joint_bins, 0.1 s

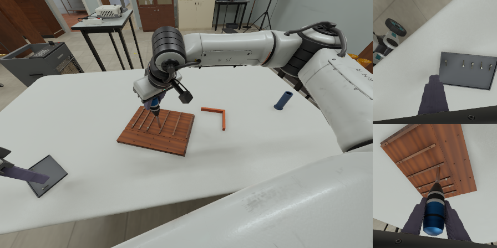R joints 96 29 -89 109 -111 75 -121, 529 -29 179, 49 21 -84, -41 91 0, 37. L joints 45 69 -40 103 85 -96 -11, 418 375 67, -1 -14 -99, 63 77 -12, 0. Torso joints 288. Base. Head -20 50. Camera 142 -26 492, 60 -22 -77, -34 -94 0

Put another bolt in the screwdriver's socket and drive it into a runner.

128 128 128 128 128 128 128 55 128 129 126 129 122 126 116 1 128 128 128 128 128 128
